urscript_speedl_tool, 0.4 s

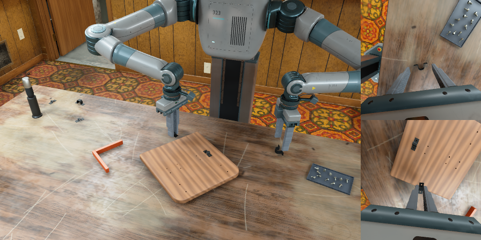R -40 776 1037, 0 100 1, -68 0 -74, 15. L 391 802 1003, 0 100 0, 7 0 -100, 75. Base. Camera 857, -1 57 82, 100 1 0

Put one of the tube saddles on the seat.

speedl(in_tool([0.192, -0.007, 0.010, 0.00, -0.01, 0.38]), a=5) # right
rq_move(255) # right
speedl(in_tool([0.003, -0.001, 0.001, 0.00, -0.01, -0.01]), a=5) # left
rq_move(112) # left
set_base([0.000, 0.000, 0.000])
